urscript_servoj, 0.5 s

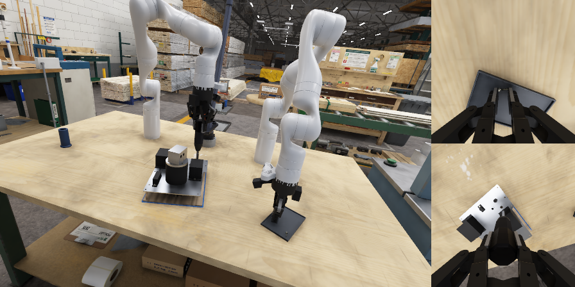R joints 29 36 -41 78 25 75 86, 370 74 241, 1 -1 -100, 38 92 0, 34. L joints -18 42 -11 106 13 33 92, 499 410 28, 0 0 -100, -100 5 0, 17. Camera 1110 328 501, -89 -22 -39, -28 95 10
servoj([0.5149, 0.6301, -0.7241, 1.3561, 0.4285, 1.3086, 1.4959]) # right
rq_move(154) # right
servoj([-0.3059, 0.7344, -0.1842, 1.8480, 0.2281, 0.5814, 1.6001]) # left
rq_move(205) # left

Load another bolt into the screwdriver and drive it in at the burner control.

servoj([0.5232, 0.6301, -0.7216, 1.3521, 0.4311, 1.3134, 1.4900]) # right
rq_move(183) # right
servoj([-0.3050, 0.7366, -0.1832, 1.8489, 0.2289, 0.5769, 1.5992]) # left
rq_move(216) # left
